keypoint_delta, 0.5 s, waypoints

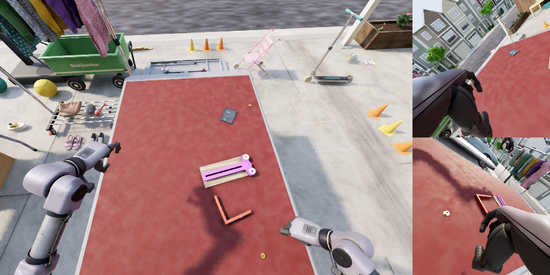R 341 794 29, -1 100 0, -87 -1 49, 15, tips 16 25 108, 23 68 110, 5 43 74, -11 40 66, -27 38 60. L -361 600 280, 0 97 26, -34 24 -91, 26, tips 15 -18 108, 23 -75 110, 5 -43 74, -11 -40 66, -27 -37 60. Base. Head 0 58. Camera 1627, 0 85 53, 100 0 0

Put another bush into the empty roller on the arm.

R500500500496499503504499498t500500500i501500500m500500500r500500500l500500500 L500500500498501496502499504t500500500i500500500r500500500l500500500 B515567429 E501500
